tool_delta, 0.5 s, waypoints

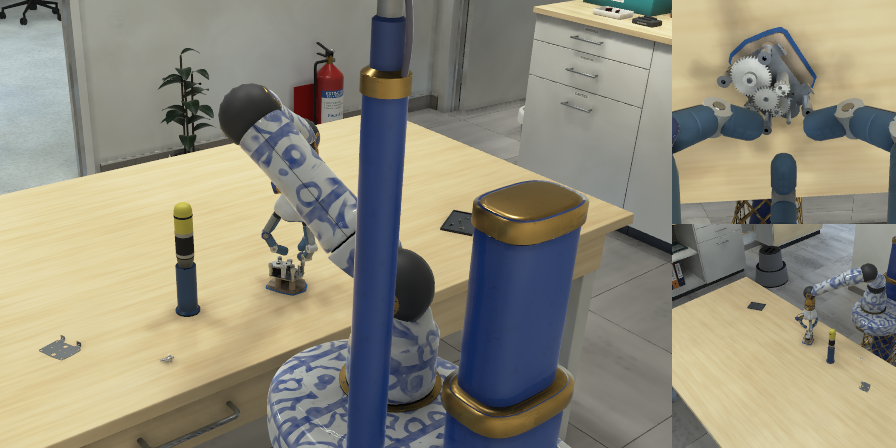R -57 806 1531, -2 100 1, 100 2 3, 29, tips 0 -23 132, 19 11 133, -20 11 133. Base. Camera 884, 1 43 90, 100 -3 0

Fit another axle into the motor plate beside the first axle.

R501499497497500562505t500498500i502501500m498501500
